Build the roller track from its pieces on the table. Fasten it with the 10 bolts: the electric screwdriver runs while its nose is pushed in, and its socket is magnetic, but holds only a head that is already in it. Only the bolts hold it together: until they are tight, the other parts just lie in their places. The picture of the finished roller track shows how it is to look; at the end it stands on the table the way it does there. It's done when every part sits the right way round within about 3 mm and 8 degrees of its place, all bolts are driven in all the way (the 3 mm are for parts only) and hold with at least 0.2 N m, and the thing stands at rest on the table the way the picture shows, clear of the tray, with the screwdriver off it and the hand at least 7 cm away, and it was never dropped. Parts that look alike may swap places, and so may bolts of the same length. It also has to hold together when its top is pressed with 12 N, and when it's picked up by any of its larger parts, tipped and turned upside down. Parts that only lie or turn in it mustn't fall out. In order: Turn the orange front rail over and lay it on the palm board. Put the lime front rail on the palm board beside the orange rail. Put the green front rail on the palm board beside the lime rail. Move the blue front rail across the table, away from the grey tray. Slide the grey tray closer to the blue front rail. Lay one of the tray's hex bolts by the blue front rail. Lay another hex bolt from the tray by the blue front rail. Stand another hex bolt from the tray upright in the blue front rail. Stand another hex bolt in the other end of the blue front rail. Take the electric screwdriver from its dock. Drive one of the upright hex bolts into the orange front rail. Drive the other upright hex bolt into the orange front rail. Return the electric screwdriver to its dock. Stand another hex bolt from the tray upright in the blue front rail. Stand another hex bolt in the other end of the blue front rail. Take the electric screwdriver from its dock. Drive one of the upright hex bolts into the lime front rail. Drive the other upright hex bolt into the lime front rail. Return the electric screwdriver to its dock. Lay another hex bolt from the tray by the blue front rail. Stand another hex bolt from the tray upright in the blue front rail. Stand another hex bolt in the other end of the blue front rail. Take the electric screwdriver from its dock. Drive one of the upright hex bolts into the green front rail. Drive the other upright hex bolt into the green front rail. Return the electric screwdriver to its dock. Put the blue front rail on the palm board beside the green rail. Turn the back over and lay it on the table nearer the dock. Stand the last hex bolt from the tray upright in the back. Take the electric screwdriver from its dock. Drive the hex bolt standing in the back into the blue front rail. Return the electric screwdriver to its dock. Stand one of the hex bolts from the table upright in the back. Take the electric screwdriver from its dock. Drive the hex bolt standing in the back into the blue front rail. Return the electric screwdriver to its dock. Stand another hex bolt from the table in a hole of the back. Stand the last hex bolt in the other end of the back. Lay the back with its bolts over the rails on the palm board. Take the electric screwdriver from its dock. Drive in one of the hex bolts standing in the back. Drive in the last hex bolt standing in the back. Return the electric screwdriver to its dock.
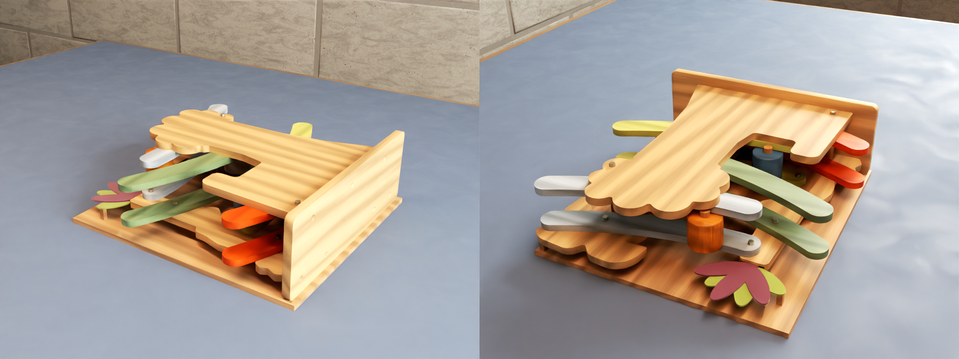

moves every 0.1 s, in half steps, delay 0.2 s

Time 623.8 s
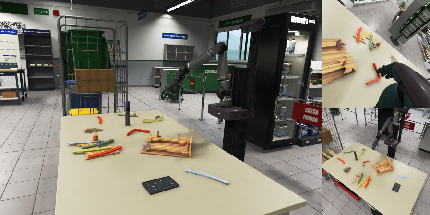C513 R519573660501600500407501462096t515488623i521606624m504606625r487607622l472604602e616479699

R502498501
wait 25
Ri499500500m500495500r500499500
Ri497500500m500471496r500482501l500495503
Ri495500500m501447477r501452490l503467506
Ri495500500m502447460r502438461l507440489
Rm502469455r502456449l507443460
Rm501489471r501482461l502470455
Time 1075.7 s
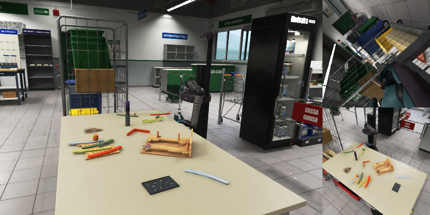C513 R544640819449421533445560558023t516520606i516573608m506544574r490540566l478539559e595577789

R500476486463510524500
R497478486462510525500
R495478485462512525500
R494478484462512525500
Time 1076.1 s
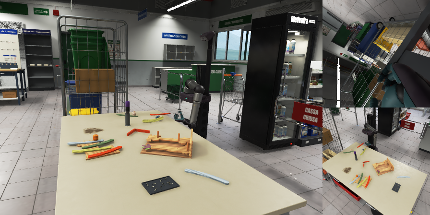C513 R545637817462424554439564548023t516520606i516573608m506544574r490540566l478539559e593571788

R493478486462512525500
R493480486464512526500
R492482487464514526500
R489480488464514526500
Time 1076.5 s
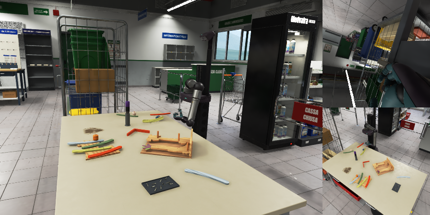C513 R544634815478434572433564538023t516520606i516573608m506544574r490540566l478539559e591565788

R486480488464514526500
R484480487465514527500
R483482486466516526500
R482482488468516527500
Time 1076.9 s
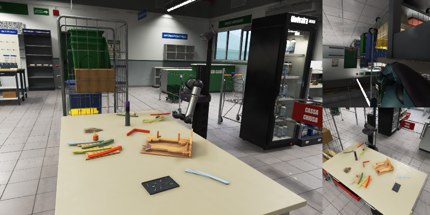C513 R543631813494449586425559530023t516520606i516573608m506544574r490540566l478539559e589559788

R481480490467518529500
R479480491467518529500
R478480490467518529500
R475482491470518528500
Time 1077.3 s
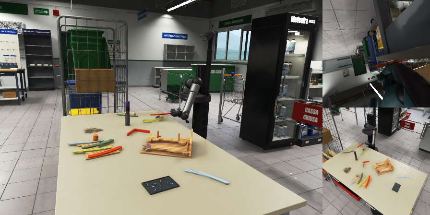C513 R540629811510467594419552527023t516520606i516573608m506544574r490540566l478539559e586553789

R472484491470520528500
R471486490470522528500
R468488491470522531500
R468488491471522529500
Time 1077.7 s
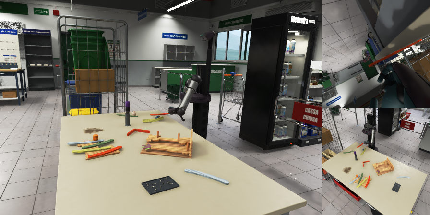C513 R537627809523485596414544528023t516520606i516573608m506544574r490540566l478539559e584549790

R466488494473522530500
R464490493473524530500
R460490495473526530500
R457490496474526528500
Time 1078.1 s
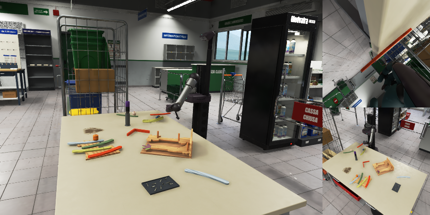C513 R531626807538509592411532533023t516520606i516573608m506544574r490540566l478539559e579544791

R457492496474526528500
R454494496477528528500
R452496493477528528500
R451500494479530529500
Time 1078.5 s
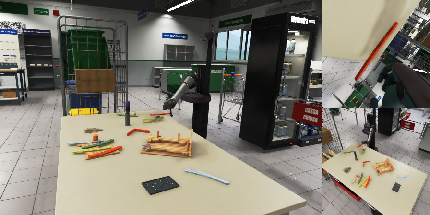C513 R524626806548530582413522543023t516520606i516573608m506544574r490540566l478539559e574541792

R453500495479530529500
R451500499481532528500
R448502502481532528500
R445506500482534527500
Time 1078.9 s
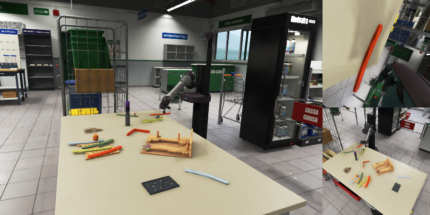C513 R516626804555549568418514556023t516520606i516573608m506544574r490540566l478539559e568540794

R443508499484534528500
R443510499484534528500
R445510500487536527500
R448512499487536527500
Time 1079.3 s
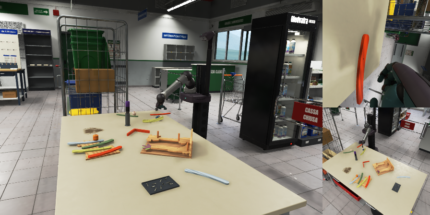C513 R506628803558564551429507571023t516520606i516573608m506544574r490540566l478539559e561542795

R448516499488536526500
R452518500490538527500
R454520501491538525500
R458522499493538524500
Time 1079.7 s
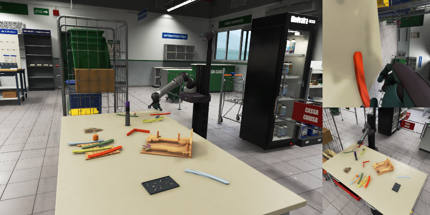C513 R497631801555576534445503584023t516520606i516573608m506544574r490540566l478539559e553545796

R462524499495536523500
R468522501496534521500
R479518503496528517500
R486512503497520512500
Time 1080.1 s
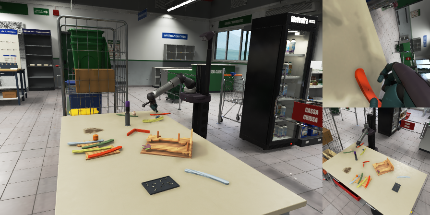C513 R489636800550585519465499594023t516520606i516573608m506544574r490540566l478539559e546550798

R493506500
R497502501
hold
R501500503500502500500
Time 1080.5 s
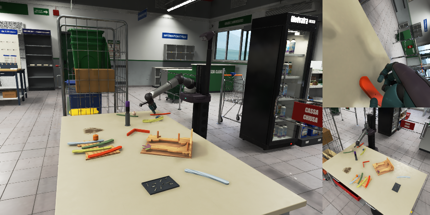C513 R486638800545588512476499597023t516520606i516573608m506544574r490540566l478539559e544551799

Re502508497
hold
hold
hold
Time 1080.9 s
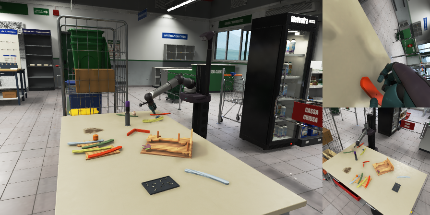C513 R486638800546588512477499597023t516520606i516573608m506544574r490540566l478539559e545552798

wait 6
R498502503
R498510503
R495518504
R496524502
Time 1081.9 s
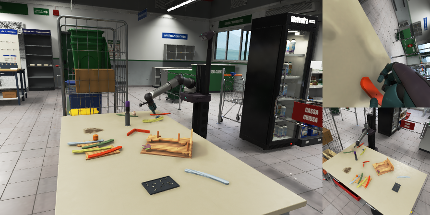C513 R486639800546588512477499597023t516520606i516573608m506544574r490540566l478539559e544552798

R496520502
R499514502499502502500
hold
hold
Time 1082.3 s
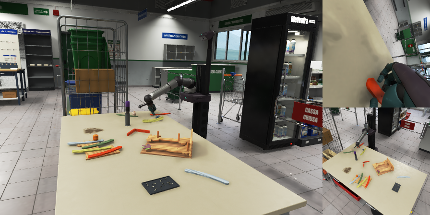C513 R485643800545588512477499597023t516520606i516573608m506544574r490540566l478539559e543555798

Ri500500499
Rt500501500i500499499
Rt501505499i501495498m500500499r500500499
Rt501510498i501490497m500500497r500500497l501500498
Rt501514496i502487495
Rt501511497i502490497m500500497r500500497l501500497
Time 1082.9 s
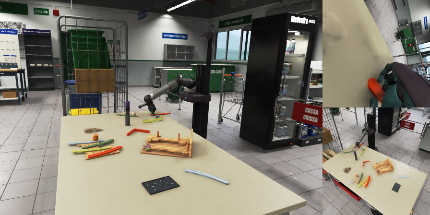C513 R485643800545589511478499597019t516523606i517570606m506544574r490540565l478539559e543555798

Rt500496501i499505503m500500502r500500502l500500502
Rt500497501i500500502
Rt500503499i500495499m499500500r500501501l500500501
Rt501511497i502487495m500500497r500500497l500500497
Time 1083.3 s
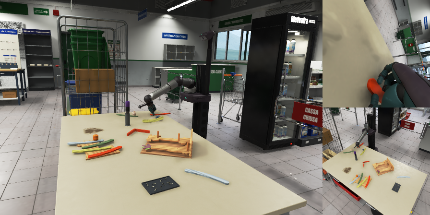C513 R485643800545589511478499597015t517526606i517568607m506544573r490540565l479539559e543555798

Rr500500497l501500497
Rt501511496i502489495m500500497r500500497
Ri502488495m500500497r500500497l501501498
Rt501514495i502486494m500500497l500500498
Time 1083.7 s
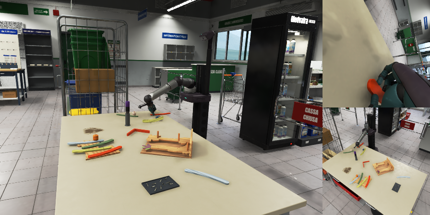C513 R485643800545589511478499597012t517527606i518565607m506544570r490540562l479539556e543555798

Ri503486494m500500497r500500497l500500498
Rm500500497r500501497l500500498
R502498501i503486493m500500497l500501498
R502496501t501513494l500501498
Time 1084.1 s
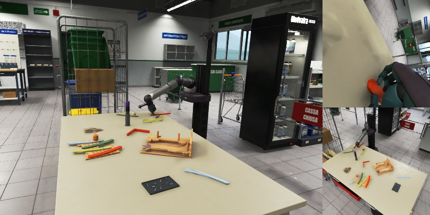C513 R485643800545588511478499597011t517528607i518564608m506544566r490540558l479540554e543555798

R502490501m500501498r499501499
R501482503l500501499
R502476504r500501499
R503476502r500501499l500501499
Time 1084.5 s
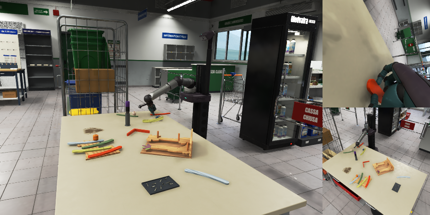C513 R485642800545589511478499597012t517528607i519564608m506544563r490541557l479541552e543554798

R502478501
R500484500r500501499
hold
hold
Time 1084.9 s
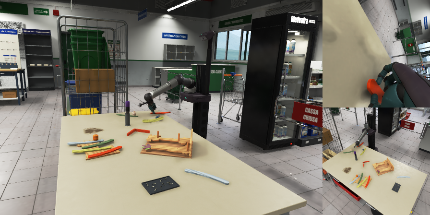C513 R485638800545589511478499597012t517528607i519564608m506545563r490542556l478542551e544552798

hold
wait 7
Rt502513494
hold
hold
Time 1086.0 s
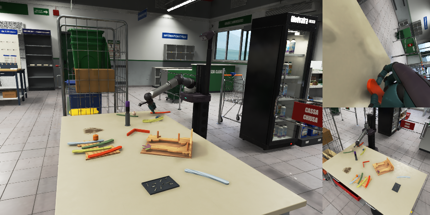C513 R485638800545589511478499597012t518528607i519564608m506545563r490543556l478542551e544552798

hold
hold
hold
hold
Rt500513493
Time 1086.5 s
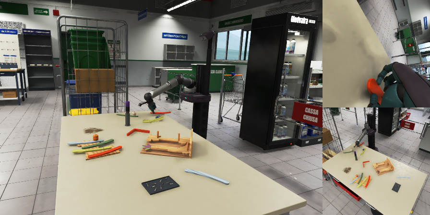C513 R485638800545589511478499597012t519528607i519564608m506545563r490543556l478542551e544552798

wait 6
R502492501
R502482501
R502462501
R499440504
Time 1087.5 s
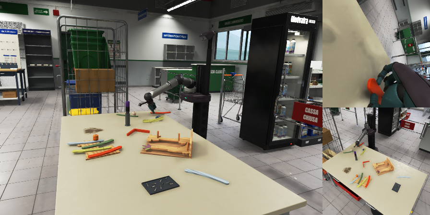C513 R485637800545589511478499597012t519528607i519564608m506545563r490543556l478542551e544551798

R498420506
R500404507
R502400504501500498500
R503400502
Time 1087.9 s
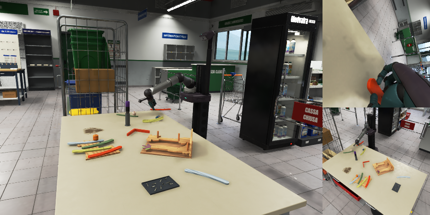C513 R485625800545589511478499597012t519528607i519564608m506545563r490543556l478542551e546544800

R502416501
R502436501
R502462501
R501480503
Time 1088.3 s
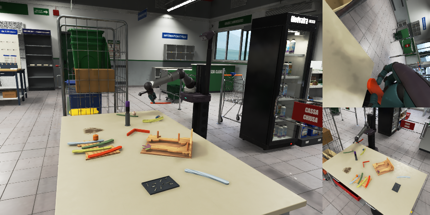C513 R485610800545588511478499597012t519528607i519564608m506545563r490543556l478542551e548536802

hold
hold
hold
hold
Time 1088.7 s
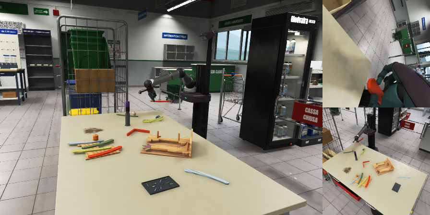C513 R485608800546588512478499598012t519528607i519564608m506545563r490543556l478542551e548535802

hold
B500501500
B501505500
B502511500
Rt499513493 B503518500
B503523500
B504528499
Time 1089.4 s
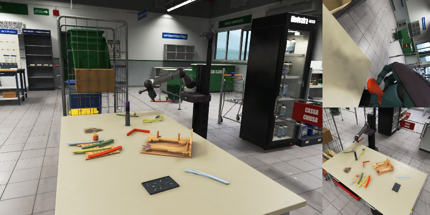C513 R486608798546588512478499598012t519528607i519564608m506545563r490543556l478542551e548535800

B505533499
B506539499
B507544500
B507548500
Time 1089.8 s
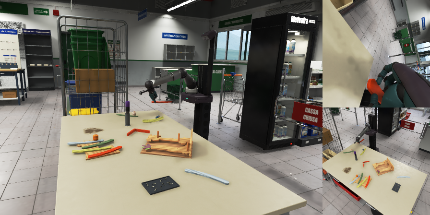C513 R489608785546588512478499598012t518528607i519565608m506545563r490543556l478542551e552535785

B508552500
B509556499
B509559499
B509562499
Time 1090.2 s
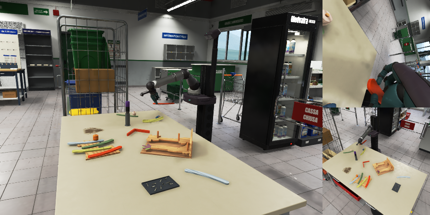C513 R494608765546588512478499598012t518528607i519565608m506545563r490543556l478542551e557535763

B510566499
B511569499
Rt501513494 B511570499
B511572499
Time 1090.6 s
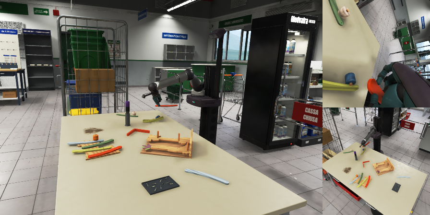C513 R500608739546588511478499598012t518528607i519565608m506545563r490543556l478542551e563535736

B511573499
B511574499
B511574499
B511574499
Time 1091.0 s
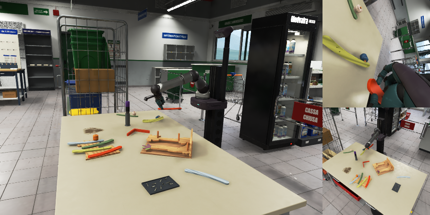C513 R507608709546588511479499598012t518528607i519564608m506545563r490543556l478542551e570535706

B511573499
B511572499
B511571499
B511569500
